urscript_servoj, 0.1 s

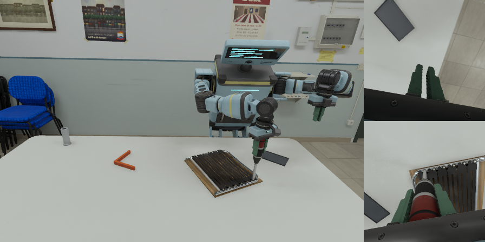R joints 115 8 -77 62 -99 100 27, 608 -44 182, 0 0 -100, 43 -90 0, 37. L joints 125 61 -75 116 -78 107 -122, 438 297 275, 0 0 -100, 0 100 0, 9. Torso joints 387. Base. Camera 1411 -408 654, -92 2 -38, 1 100 2
servoj([2.0045, 0.1378, -1.3365, 1.0855, -1.7353, 1.7369, 0.4780]) # right
rq_move(169) # right
servoj([2.1863, 1.0574, -1.3133, 2.0181, -1.3581, 1.8673, -2.1380]) # left
rq_move(234) # left
set_torso([0.387])
set_base([0.000, 0.000, 0.0000])

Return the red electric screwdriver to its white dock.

servoj([2.0061, 0.1382, -1.3355, 1.0878, -1.7337, 1.7392, 0.4801]) # right
rq_move(193) # right
servoj([2.1857, 1.0582, -1.3133, 2.0194, -1.3582, 1.8668, -2.1376]) # left
rq_move(233) # left
